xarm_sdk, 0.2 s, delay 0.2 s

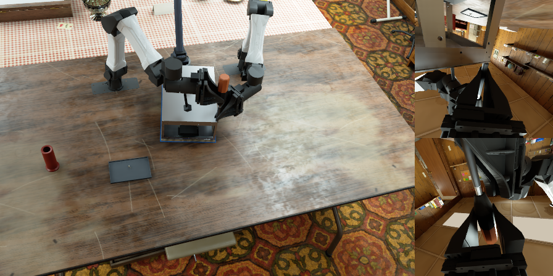R 442 29 1008, 30 95 0, -95 30 -2, 36. L 443 31 903, 40 -91 -10, 92 40 1, 10. Camera 1401 -410 2071, -58 25 -78, 29 95 9
right.set_servo_cartesian([442.2, 28.9, 1007.8, -88.2, 88.9, -15.9])
right.set_gripper_position(406)
left.set_servo_cartesian([443.0, 30.9, 902.9, 175.7, 84.0, 109.4])
left.set_gripper_position(118)

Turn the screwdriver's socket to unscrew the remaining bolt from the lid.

right.set_servo_cartesian([442.8, 28.5, 1007.8, -88.2, 88.9, -16.0])
right.set_gripper_position(292)
left.set_servo_cartesian([442.6, 30.1, 902.9, 179.4, 84.1, 128.3])
left.set_gripper_position(4)
